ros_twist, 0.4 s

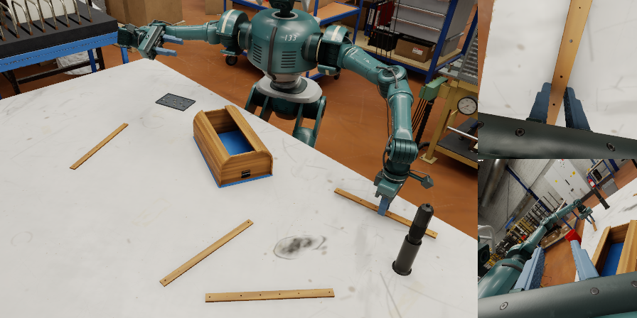R 426 -238 1095, 0 100 0, 86 0 -50, 40. L 547 533 783, 0 0 -100, 98 -21 0, 21. Base. Camera 1487 496 1586, -72 -34 -60, -43 90 1

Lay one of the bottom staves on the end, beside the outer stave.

right_twist: {linear: {x: 0.000, y: 0.000, z: 0.000}, angular: {x: 0.00, y: 0.00, z: 0.00}}
right_gripper: {position: 0.040}
left_twist: {linear: {x: -0.010, y: -0.076, z: 0.125}, angular: {x: 0.00, y: 0.00, z: -0.04}}
left_gripper: {position: 0.020}
cmd_vel: {linear: {x: 0.000, y: 0.000}, angular: {z: 0.000}}
